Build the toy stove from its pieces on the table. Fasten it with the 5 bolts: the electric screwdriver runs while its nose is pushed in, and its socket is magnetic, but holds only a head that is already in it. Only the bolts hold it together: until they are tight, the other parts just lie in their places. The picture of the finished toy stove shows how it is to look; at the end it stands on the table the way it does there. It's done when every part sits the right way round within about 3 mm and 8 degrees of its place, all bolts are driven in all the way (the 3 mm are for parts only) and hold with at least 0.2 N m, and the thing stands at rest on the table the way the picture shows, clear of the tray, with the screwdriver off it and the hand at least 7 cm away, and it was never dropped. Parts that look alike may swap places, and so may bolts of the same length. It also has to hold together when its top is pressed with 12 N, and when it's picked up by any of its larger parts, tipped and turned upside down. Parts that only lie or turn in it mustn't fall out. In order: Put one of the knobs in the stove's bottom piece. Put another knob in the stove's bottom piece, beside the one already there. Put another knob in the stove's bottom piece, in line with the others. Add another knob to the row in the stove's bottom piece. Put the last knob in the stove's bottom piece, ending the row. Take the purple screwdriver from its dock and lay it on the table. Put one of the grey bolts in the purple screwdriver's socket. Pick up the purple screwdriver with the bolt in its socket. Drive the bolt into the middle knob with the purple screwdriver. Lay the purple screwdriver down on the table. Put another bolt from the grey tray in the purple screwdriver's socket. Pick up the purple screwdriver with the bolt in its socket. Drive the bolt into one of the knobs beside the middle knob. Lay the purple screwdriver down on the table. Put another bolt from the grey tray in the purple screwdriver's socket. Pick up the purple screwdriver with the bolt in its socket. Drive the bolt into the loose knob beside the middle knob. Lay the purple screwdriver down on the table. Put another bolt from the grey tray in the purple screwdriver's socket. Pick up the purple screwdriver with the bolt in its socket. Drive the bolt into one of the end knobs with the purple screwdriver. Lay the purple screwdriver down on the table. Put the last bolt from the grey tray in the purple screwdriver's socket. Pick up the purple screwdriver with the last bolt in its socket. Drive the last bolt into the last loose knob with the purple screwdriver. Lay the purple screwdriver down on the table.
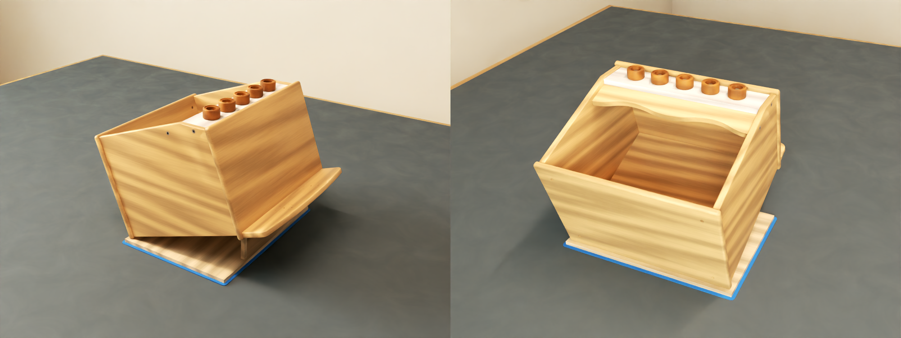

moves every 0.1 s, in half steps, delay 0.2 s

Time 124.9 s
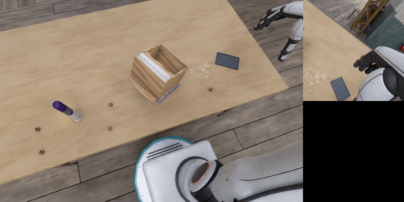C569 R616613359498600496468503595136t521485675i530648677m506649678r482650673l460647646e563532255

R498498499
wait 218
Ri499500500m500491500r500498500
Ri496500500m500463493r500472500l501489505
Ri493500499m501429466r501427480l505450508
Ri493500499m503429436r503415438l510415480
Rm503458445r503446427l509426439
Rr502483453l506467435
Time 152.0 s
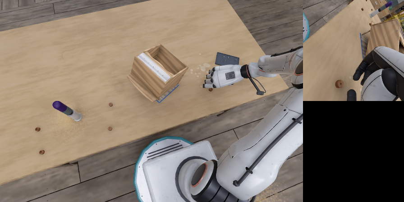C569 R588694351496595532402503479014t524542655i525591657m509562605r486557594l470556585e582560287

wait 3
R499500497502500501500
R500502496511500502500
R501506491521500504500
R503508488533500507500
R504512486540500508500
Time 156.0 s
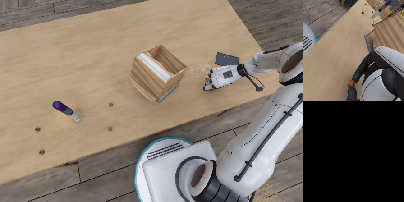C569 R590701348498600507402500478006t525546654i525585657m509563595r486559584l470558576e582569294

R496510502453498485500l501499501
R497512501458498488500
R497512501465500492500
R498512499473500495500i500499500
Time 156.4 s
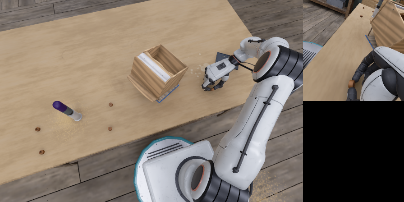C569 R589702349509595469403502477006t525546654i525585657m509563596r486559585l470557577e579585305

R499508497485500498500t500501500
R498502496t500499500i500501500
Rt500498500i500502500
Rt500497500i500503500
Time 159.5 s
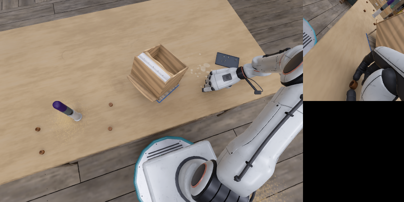C569 R590703347498599516402501478014t525541655i524591657m509562598r486559587l470557579e584566291

R502500494549500509500m500500502r500500503
R502502494544500509500r500499502
R502502494540500508500r500499502
R500502496531498508500t500503500i500497500l501500501
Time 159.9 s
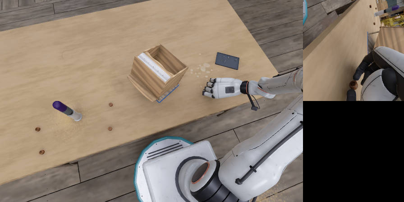C569 R590703346492584553402503480014t525542655i525592657m509562604r486559591l470555583e591564283

R499500497518498505500t500505500i501495500r500499501
R498500499
Rt500503500i500495500
Rt500502500i500495500
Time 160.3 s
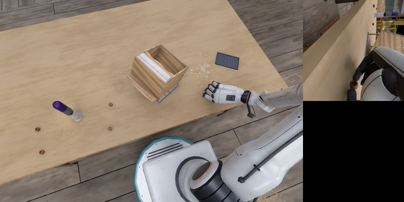C569 R591704345487567573402503480011t524543655i525590657m509561605r486558593l470555585e597568281

Rt500497500i500499500
Rt500499499i500499498m500500498r500500498l500501498
Rm500500496r500500496l500500497
Rt501503499i501497499m500500495r500500496l500500496
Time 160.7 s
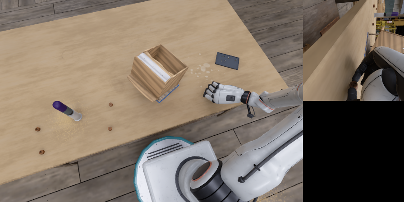C569 R590704345487566574402502480006t524546655i525586657m509561605r486557594l470555585e597568281

Ri500497500m500500496r500500496l500500496
Rm500501496r500501497l500501497
Rr500501497
Rr500501498l500501499
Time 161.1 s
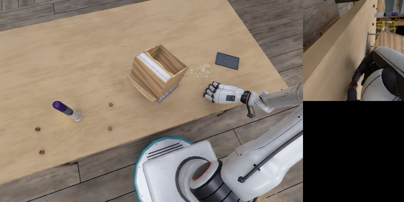C569 R590704345487566574402502480006t524545654i526585656m509561601r486557590l470555581e597568281

hold
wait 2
R498498499498500499500t500502500
R498494499486500496500
R497488501473500495500m500500499
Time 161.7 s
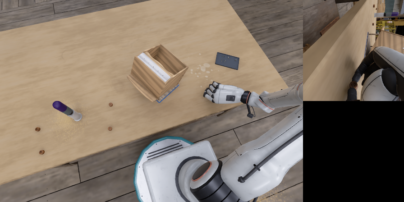C569 R590704345487566574402503480006t524546654i525584656m509562597r486558586l470557578e597568281

R498486503462500493500
R498488503456500491500
R496492502451500491500
R497492505450500490500
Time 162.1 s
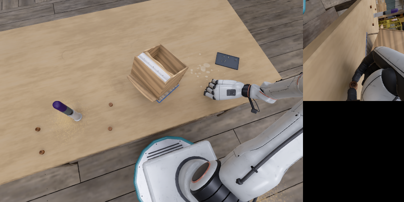C569 R590702345490581558402503479007t524546655i525584656m509562597r486558586l470557578e592564282

R497494505445500489500
R498496503443500493500
R498500503443500493500
R498504503443500490500
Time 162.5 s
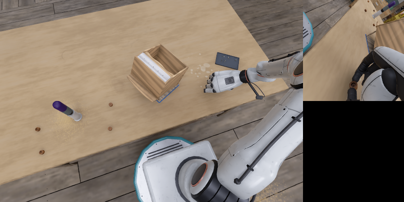C569 R590701346496596528402502478006t524546655i525584656m509562596r486558586l470557578e585563288

R498508503445500486500
R498510503447498486500
R497510501454498487500
R496510500458500488500
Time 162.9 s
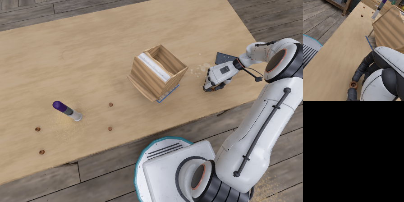C569 R590702347505598481403501478006t524546655i525584656m509562596r486558586l470557578e581575299

R497512498464500489500
R498512499472500492500t500501499i500499499
R499506497485500498500t500501500i500499500
R497502498496500500500t500499500i500501500
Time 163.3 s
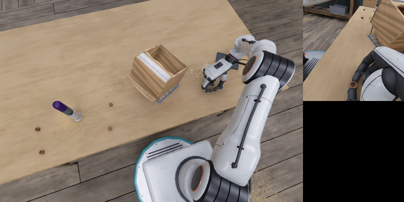C569 R590704347513588454403502477006t524546655i525584656m509562596r486558586l470557578e578592308

Rt500498500i500502500
Rt500497500i500502500
R499500497t500497500i500503500
Rt499495501i499504500
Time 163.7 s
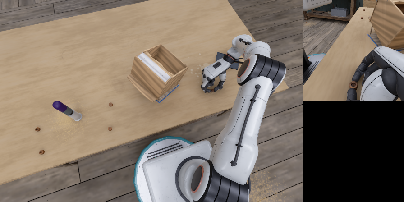C569 R590704347514585450403502477009t524544654i525586656m509562596r486558586l470557578e577598309

Rt499495501i499504500
Rt499495501i499503500
hold
Ri500502500
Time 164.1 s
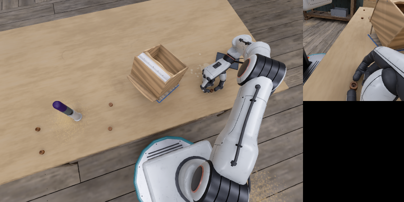C569 R590704347514585450403502477014t524541654i525590656m509562596r486558586l470557578e578598309

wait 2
Ri500500501
hold
Ri499499500
hold
Ri500499500
hold
R499498497503500502500t500500501
R499496497514500504500i500499500
R500496496526500504500t499500501
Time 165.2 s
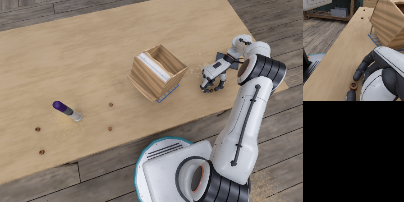C569 R590704347514585450403502477016t524539654i525590656m509562596r486558586l470557578e577598309

R502494494533500507500
R503494495539500510500
R502496497542500512500t499500501
R502498497539502513500
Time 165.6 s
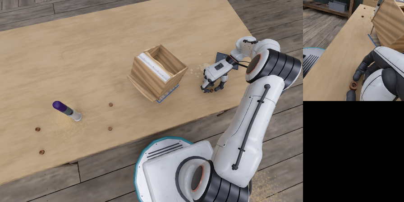C569 R590704347511593464403502477015t524539655i525590656m509562596r486558586l470557578e579587306

R500500496533500511500
R499502497525500509500t500504500i500497500m499499509r500499508l501499506
R498502499513500506500t500505500i501496501
R498502499503500502500t500505500i501495501l500499505
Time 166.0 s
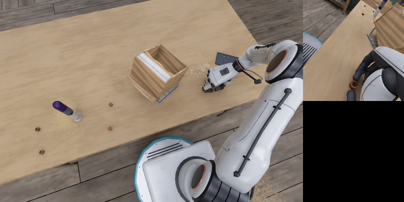C569 R591704346502600492402500478014t524540655i525590656m509562596r486558586l470557578e582575298

Rt500504500i500495500m500501502
Rt500503500i500495500
Rt500499499i500499499r500500499
Rt500501498i500497498m500500498r500500498l500500498
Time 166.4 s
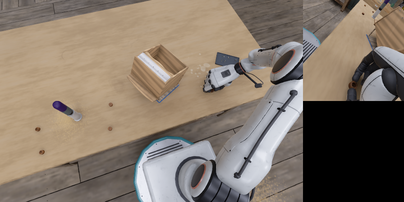C569 R590704346500600498402500478007t524545655i525585657m509561605r486557594l470555585e583573297

Rt501503498i501495498m500500495r500500496l501501496
Ri501496499r500500496
Rt501505499i501496499m500500495r500500496l501501496
Ri500496499m500500496r500500496l501501497
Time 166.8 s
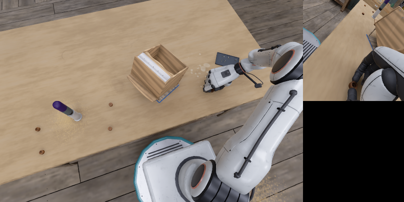C569 R590704347500600498402500478006t524545654i526583656m509562602r486557591l470556582e583573297

Rm500500496r500500496l500501497
Rt500505499i500495499m500500496r500501496l500501497
Rm500500496r499501496l500501497
Rm500500496r499501496l500501497
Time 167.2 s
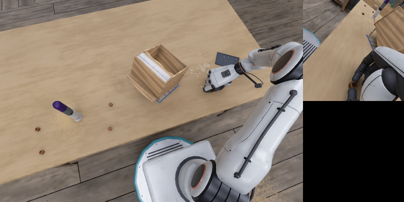C569 R591704347500600498402499478006t525546654i526583656m509562596r486557586l470557578e583573297

Rm500501496r500501496l500501497
Rl500501497
Rm500502498r500502498
hold
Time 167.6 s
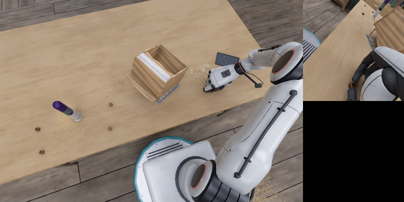C569 R591704346500600498402499478006t524546654i525583656m509562591r486558581l469559574e583573297

Rm500501499r499502499
Rr499502499
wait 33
R498492499
R498482499
R498462499
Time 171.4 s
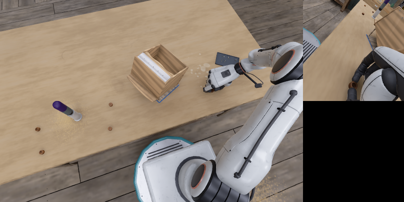C569 R591704346500600498402499478007t524546654i525583656m509564589r486561579l469560572e583573297

R496444500i501495497
R487420501
R479402503
R469396509499502502500
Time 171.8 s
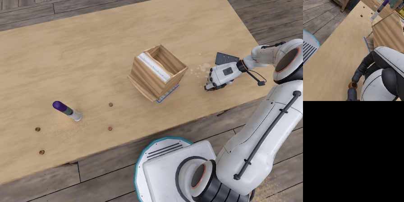C569 R590697347500600498402500478007t524546654i525583657m509564589r486561579l469560572e581568294

R459402509
R446406511499502502500
R437416514499504502500
R427422518499506502500
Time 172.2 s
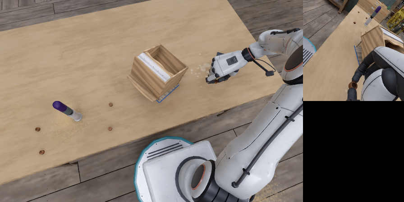C569 R584676348500600498402500479007t524546654i526583656m509564589r486561579l469560572e574556288

R422428519
R416436521499504502500
R411442522499506502500
R407450524499506502500
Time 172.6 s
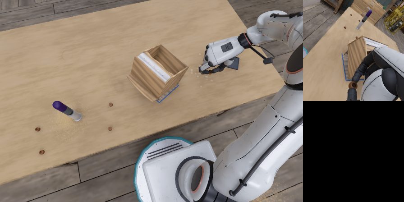C569 R569659352501600498402500482007t524546654i526583656m509564589r486561579l469560572e564546282

R405456523500506504500
R402462524500506504500
R400466524501508503500
R397472525502508501500
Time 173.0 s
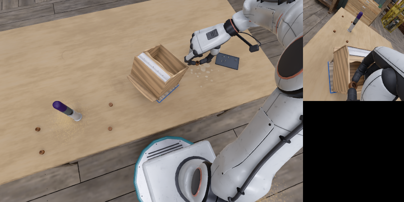C569 R549648357500600498401500486007t524546654i526583656m509564589r486561579l469560572e555542279

R400478524502506501500
R400482524501506503500
R400488524501506503500
R399494526501508503500
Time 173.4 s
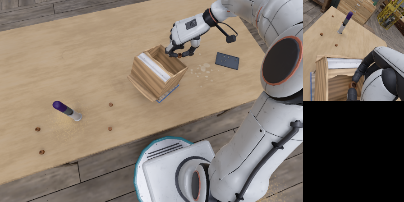C569 R527642362501600498400501491007t524546654i526583656m509564589r486561579l469560572e547540277

R399500526502508504500
R401512525503506502500
R407524524503506502500
R427536518i501496498
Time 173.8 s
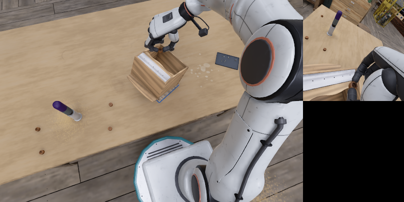C569 R505640368500600497400500496007t524546654i526583656m509564589r486561579l469560572e540541280

R455540512
R481526504
R494510501
hold
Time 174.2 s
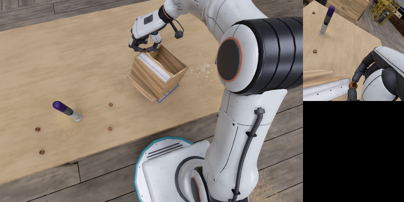C569 R489647372500600497400500499007t524546654i526583656m509564589r486561579l469560572e534545285

hold
hold
hold
hold
